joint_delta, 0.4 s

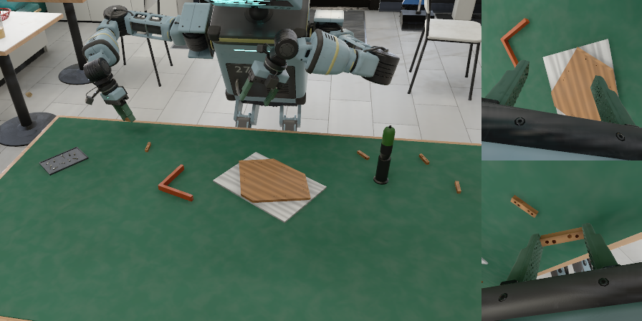R joints 89 103 -70 114 115 -74 40, 339 -469 854, 0 39 -92, -56 -77 -32, 51. L joints 126 34 -73 111 -74 80 -74, 448 34 1025, 1 -46 -89, -44 80 -41, 79. Torso joints 351. Base. Camera 1770 258 1752, -79 -17 -59, -18 98 -4

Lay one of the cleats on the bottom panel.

R506427526533598543499489 L423559523531495390566490 B500500500
